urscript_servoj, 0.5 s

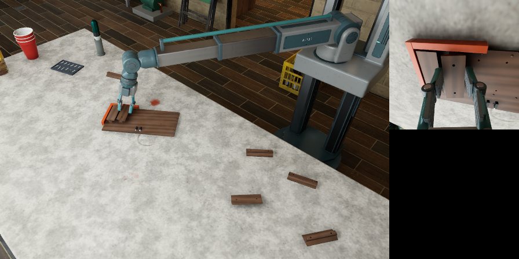R joints 32 88 232 232 1 -74 -70, 885 -512 39, 22 -11 -97, -59 78 -22, 36. Torso joints 555. Base. Camera 1471 478 936, -53 -51 -68, -69 72 0
servoj([0.5552, 1.5433, 0.232, 0.232, 0.0217, -1.2985, -1.2149])
rq_move(159)
set_torso([0.555])
set_base([0.000, 0.000, 0.0000])

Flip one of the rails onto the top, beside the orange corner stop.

servoj([0.5581, 1.5387, 0.233, 0.233, 0.0293, -1.2922, -1.2182])
rq_move(189)
set_base([0.000, 0.000, -0.0006])
